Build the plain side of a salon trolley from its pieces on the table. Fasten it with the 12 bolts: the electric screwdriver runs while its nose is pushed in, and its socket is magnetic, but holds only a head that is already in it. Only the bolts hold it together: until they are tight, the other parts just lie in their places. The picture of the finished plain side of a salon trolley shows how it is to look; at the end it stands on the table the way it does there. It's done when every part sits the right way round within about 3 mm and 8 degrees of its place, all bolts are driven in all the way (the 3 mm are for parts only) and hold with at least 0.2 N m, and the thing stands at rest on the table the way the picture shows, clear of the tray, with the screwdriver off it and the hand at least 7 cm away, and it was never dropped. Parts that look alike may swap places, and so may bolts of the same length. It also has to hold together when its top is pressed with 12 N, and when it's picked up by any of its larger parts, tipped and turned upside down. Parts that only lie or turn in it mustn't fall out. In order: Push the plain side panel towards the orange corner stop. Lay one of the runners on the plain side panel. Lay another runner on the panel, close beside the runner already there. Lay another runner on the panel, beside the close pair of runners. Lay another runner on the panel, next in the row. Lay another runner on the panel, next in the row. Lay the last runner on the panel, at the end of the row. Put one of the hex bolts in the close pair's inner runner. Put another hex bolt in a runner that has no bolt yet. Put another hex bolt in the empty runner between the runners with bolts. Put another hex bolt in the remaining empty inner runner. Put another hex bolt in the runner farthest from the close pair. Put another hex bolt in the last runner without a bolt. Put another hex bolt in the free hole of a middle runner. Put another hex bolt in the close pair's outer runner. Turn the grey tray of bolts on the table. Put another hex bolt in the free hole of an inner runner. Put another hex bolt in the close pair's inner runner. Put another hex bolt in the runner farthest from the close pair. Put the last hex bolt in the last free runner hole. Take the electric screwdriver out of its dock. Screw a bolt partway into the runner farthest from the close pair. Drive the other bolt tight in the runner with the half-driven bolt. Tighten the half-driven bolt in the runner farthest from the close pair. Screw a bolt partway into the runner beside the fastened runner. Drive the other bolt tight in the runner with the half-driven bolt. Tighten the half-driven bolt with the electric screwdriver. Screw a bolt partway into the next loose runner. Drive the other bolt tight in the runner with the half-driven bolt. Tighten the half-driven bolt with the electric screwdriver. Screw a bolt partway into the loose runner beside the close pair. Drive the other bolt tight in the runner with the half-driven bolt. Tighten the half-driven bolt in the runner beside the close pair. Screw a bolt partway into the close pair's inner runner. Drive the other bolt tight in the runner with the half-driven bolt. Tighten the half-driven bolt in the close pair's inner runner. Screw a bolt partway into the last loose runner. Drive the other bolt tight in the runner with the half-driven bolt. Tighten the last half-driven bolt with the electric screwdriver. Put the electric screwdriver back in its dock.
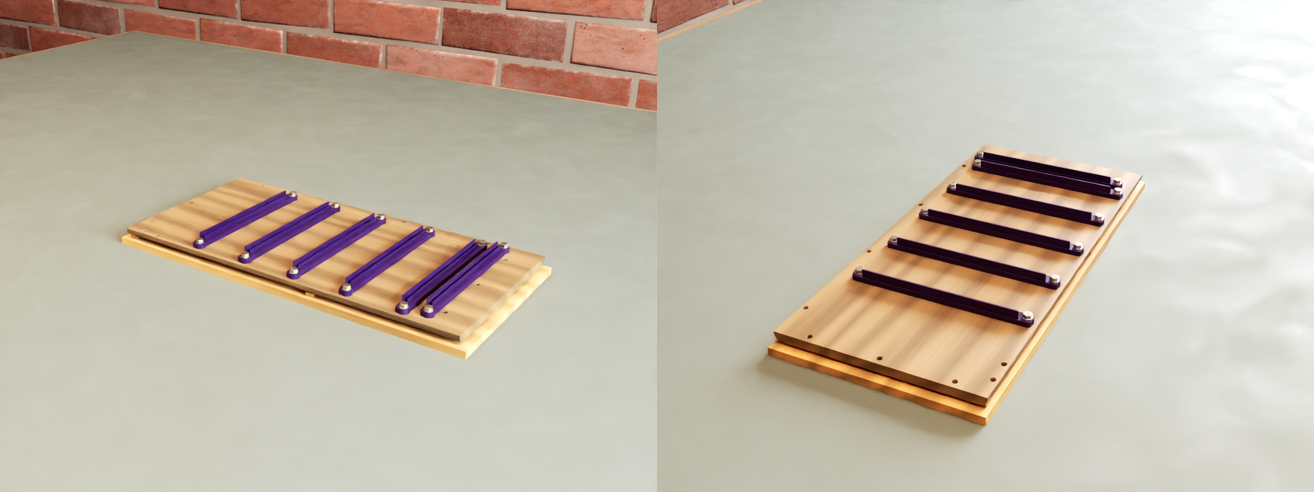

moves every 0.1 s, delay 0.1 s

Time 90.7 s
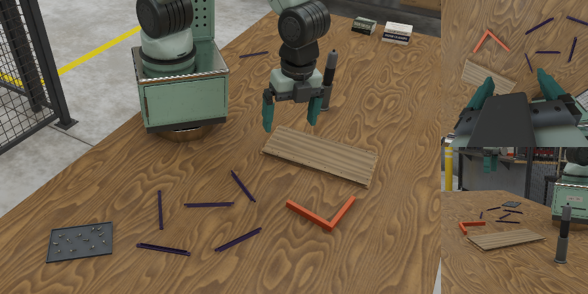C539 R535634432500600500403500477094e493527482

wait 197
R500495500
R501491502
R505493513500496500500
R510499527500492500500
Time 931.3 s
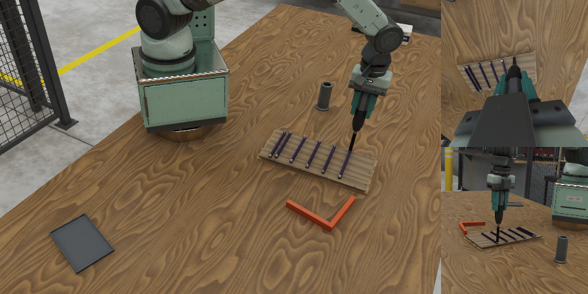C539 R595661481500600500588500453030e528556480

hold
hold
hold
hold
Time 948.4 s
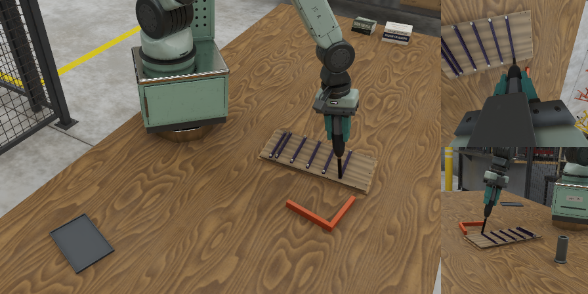C539 R574663458523596487585473455030e513541477

R489504507496500492500
R494503504498501497500
hold
R499500500
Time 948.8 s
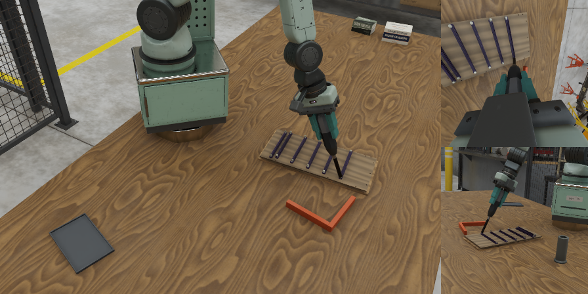C539 R569664461538590479580457458030e521538498

R499497500
R501494500501500503500
R505490498503500505500
R506490493506500507500
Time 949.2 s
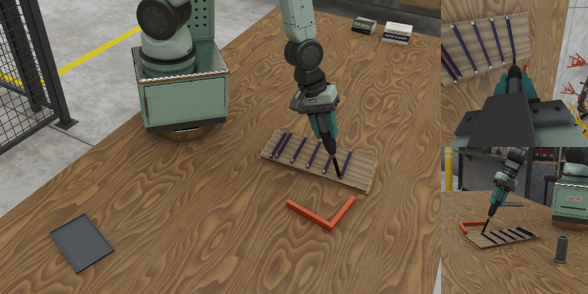C539 R569664461536591480581459458030e519537495

R504491489510499508500
R500493487513498509500
R496493489515498509500
R496495490515498508500
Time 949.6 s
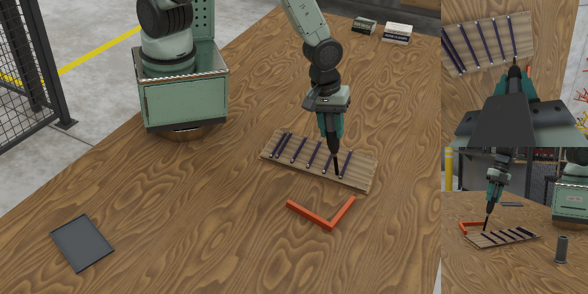C539 R570660457524597493585475454030e503541468

R499497488515498508500
R501499491512499507500
R501500496
hold
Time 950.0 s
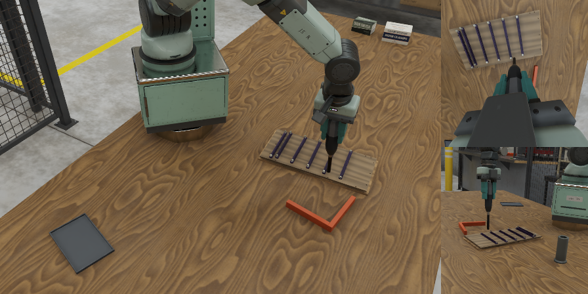C539 R569659452512598515588497453030e497553452

hold
hold
Re508492511
hold
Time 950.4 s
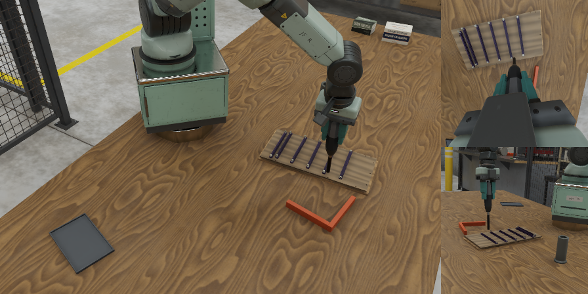C539 R569659452512598514588496453030e497553452

hold
hold
hold
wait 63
R499499501501500501500
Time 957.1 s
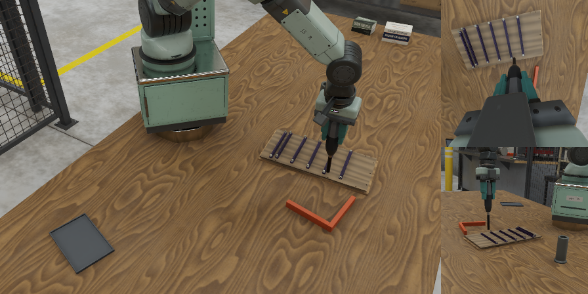C539 R569659452512598514588497453030e499551455

R499500501
R499500501501500501500
R499500501501500501500
R499500501501500501500
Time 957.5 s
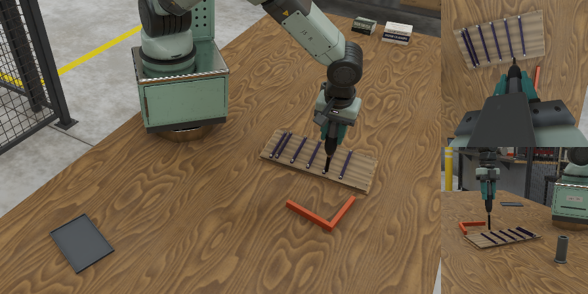C539 R569659453510598516588499453030e499552454

R499500501501500501500
R499500501501500501500
R499500501500500501500
R500501501
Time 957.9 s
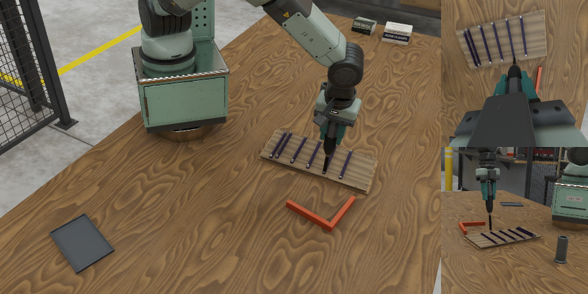C539 R568660453509598517588501453030e499552454

R500502500
hold
R501502503498500501500
R502501506496500502500
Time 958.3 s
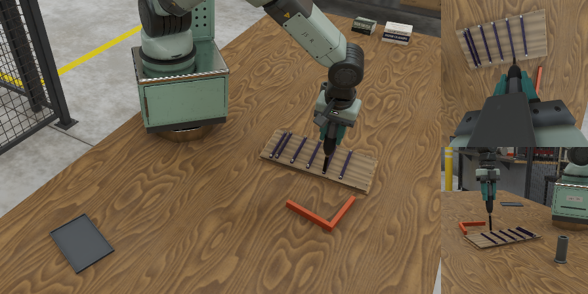C539 R568660453508598516588501453030e500552455

R503501508494500503500
R503501508494500503500
R503501508495500503500
R503501507495500502500
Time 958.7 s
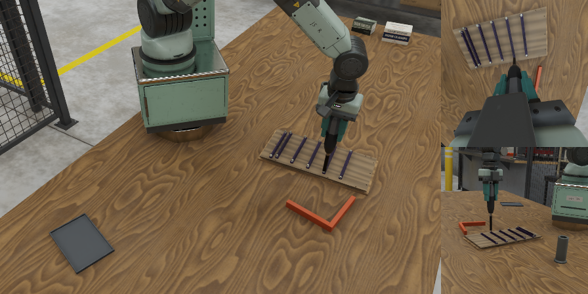C539 R570660456504600508588500453030e504550460

R503502507495500502500
R503502507495500502500
R502502505
R501501503499500500500
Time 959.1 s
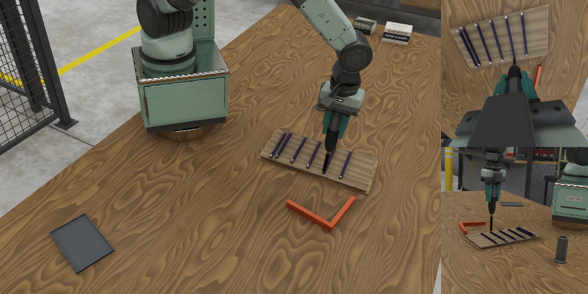C539 R571660459500600500588500453030e510548466

R501501501
hold
hold
hold
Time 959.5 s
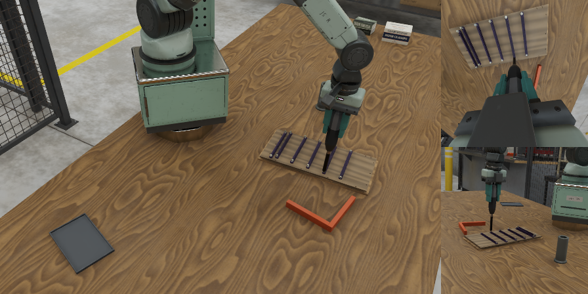C539 R571660459500600500588500453030e510548466

hold
hold
R500499501
R500497501
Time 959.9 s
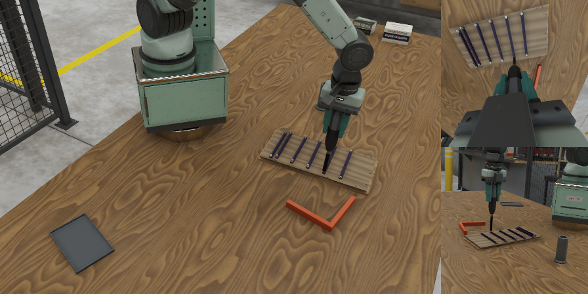C539 R571660459500600500588500453030e510548466

R500495500
R500493499501501500500
R500495498502504499500
R499498496502508499500
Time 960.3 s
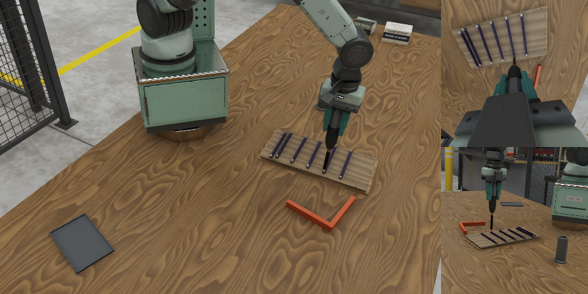C539 R571658459500600501587500452030e509547466

R498500493504512498500
R498500490505515497500
R498500489505516497500
R497499490505516498500
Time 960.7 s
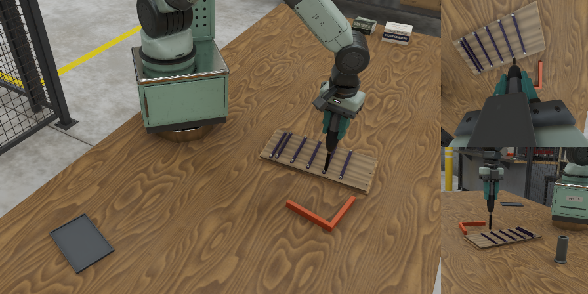C539 R570658456505600507577501436030e506547463

R497500490506516498500
R497500491505515497500
R497500494504511498500
R497500497503507499500
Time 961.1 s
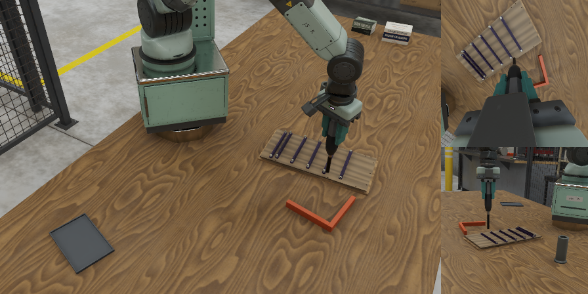C539 R569659452511599513560504420030e502548460

R499500499501503499500
R500499500
hold
hold
hold
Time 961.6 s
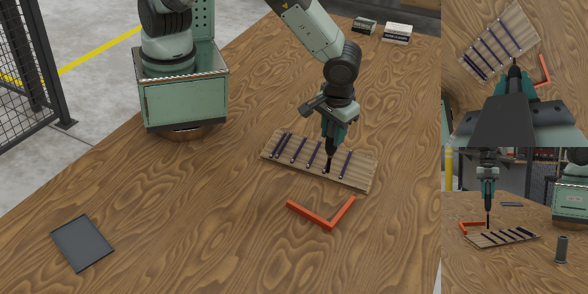C539 R568659451512598514557504418030e501548459

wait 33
R500499502498501501500
R501498506495501501500
R503497512492500502500
R505497516488500503500
R505497517487501503500
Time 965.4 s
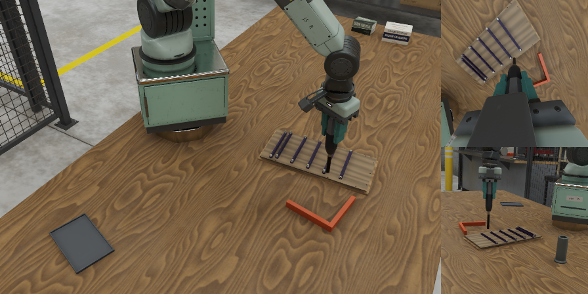C539 R569658455510599505557498418030e507544468

R504498515490501503500
R502499509494500502500
R501499503497500501500
R500499500
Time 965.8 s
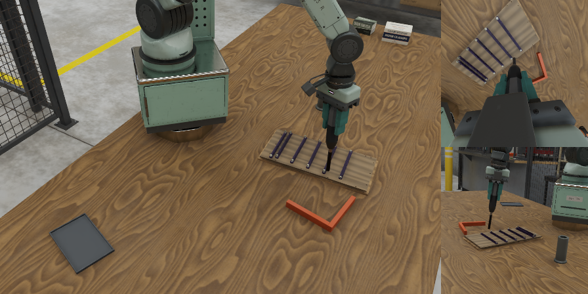C539 R571658460506599491556489418030e512541477

hold
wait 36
R500499501
R500500501501500501500
hold
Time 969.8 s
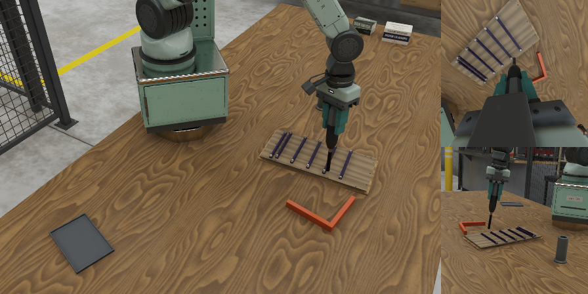C539 R571658460506599491556489418030e512541477

R500500501501500501500
R500500501501500501500
R499501501502500502500
hold
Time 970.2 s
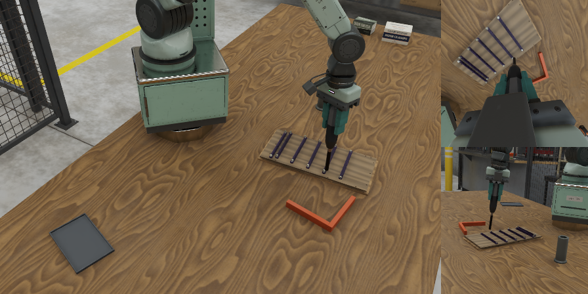C539 R571658460504600493556492418030e512542476

R500500501501500501500
R500500501501500501500
R500501501
R500501500
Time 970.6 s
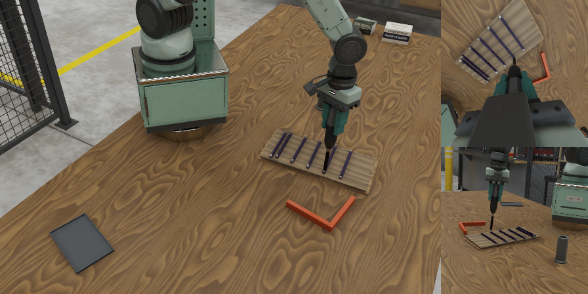C539 R570659461502600495556495418030e512543475

R500501500
R500501500
R500502499501500501500
R501502496503500501500
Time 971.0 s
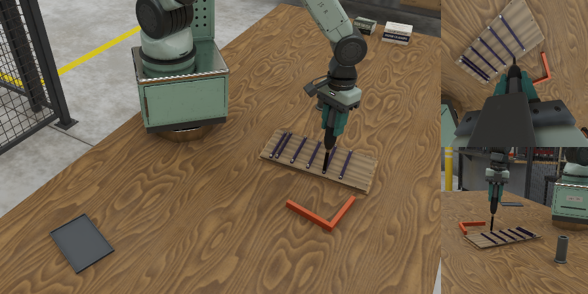C539 R570660461502600495556495418030e513543475

R502502494505500501500
hold
hold
hold
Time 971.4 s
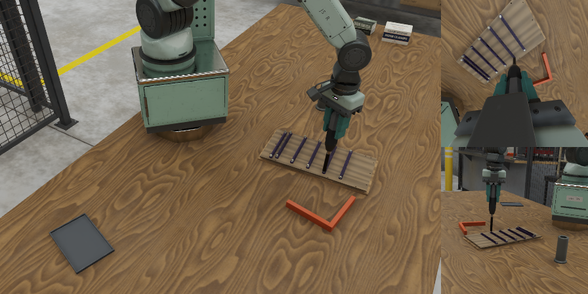C539 R571660459500600500556500417030e512546471

hold
hold
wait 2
R500501500
R500502500
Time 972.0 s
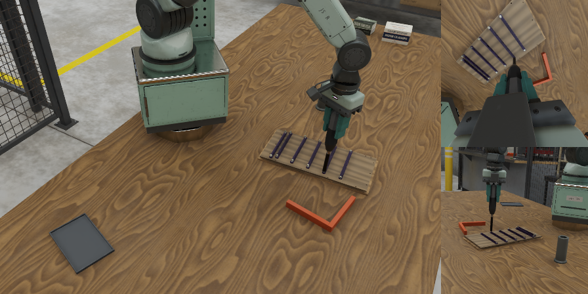C539 R571660459500600500556500417030e512546471

R500503500
R500503500
R500503500
hold
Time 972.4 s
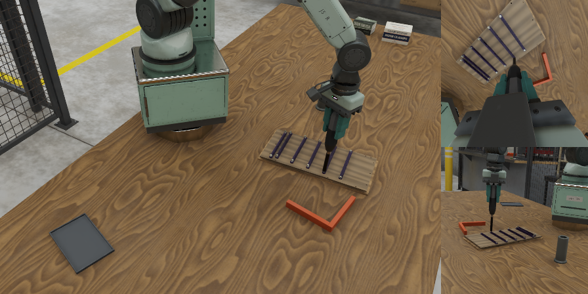C539 R571661459500600500556500417030e513546471

R500503500
hold
R500503500
hold
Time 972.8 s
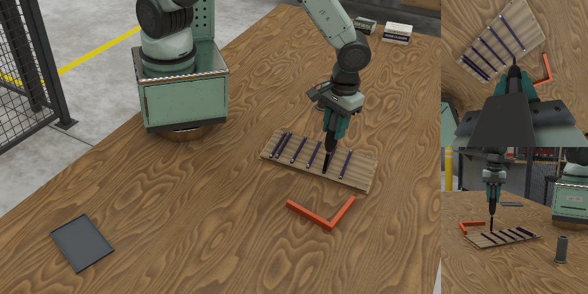C539 R571661459500600500556500417030e513546471

R500503500
hold
hold
hold
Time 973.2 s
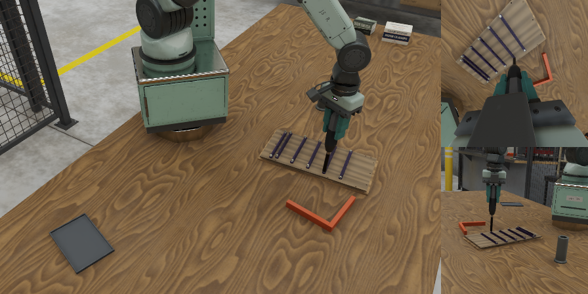C539 R571661459500600500556500417030e513546471

hold
hold
hold
hold
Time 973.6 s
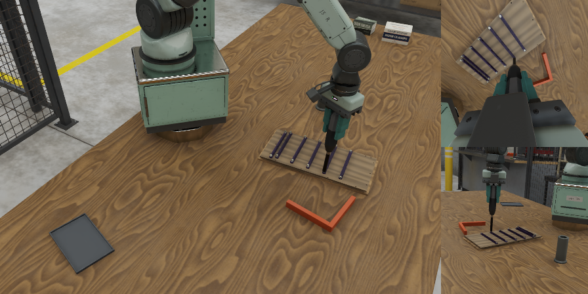C539 R571661459500600500556500417030e513546471

hold
hold
hold
hold
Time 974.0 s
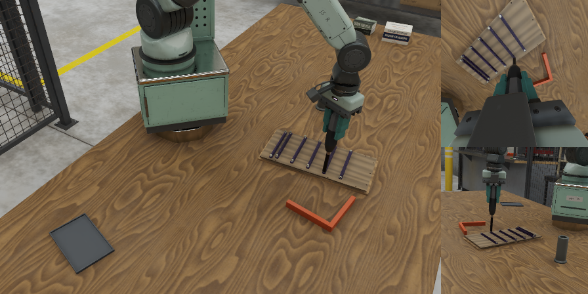C539 R571661459500600500556500417030e513546471

hold
hold
hold
hold
